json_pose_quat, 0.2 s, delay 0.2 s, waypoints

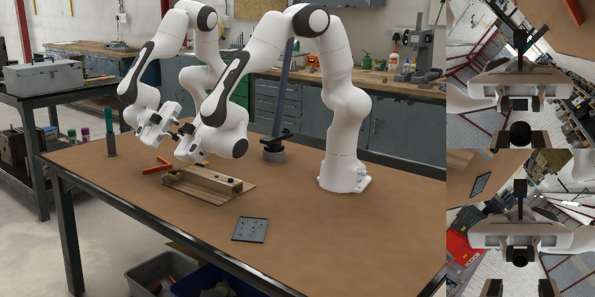R 481 -100 230, 0 100 0, -71 0 70, 35. L 482 -38 230, 0 -100 0, 71 0 -70, 21. Camera 1456 1134 686, -67 -67 -33, -70 71 -1
{"right": {"position": [0.481, -0.100, 0.230], "rotation": [0.273, -0.271, 0.654, 0.651], "gripper": 0.035}, "left": {"position": [0.482, -0.038, 0.230], "rotation": [0.271, 0.272, 0.652, -0.654], "gripper": 0.021}}

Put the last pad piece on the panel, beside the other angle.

{"right": {"position": [0.481, -0.104, 0.230], "rotation": [0.274, -0.272, 0.655, 0.649]}, "left": {"position": [0.482, -0.039, 0.230], "gripper": 0.014}}
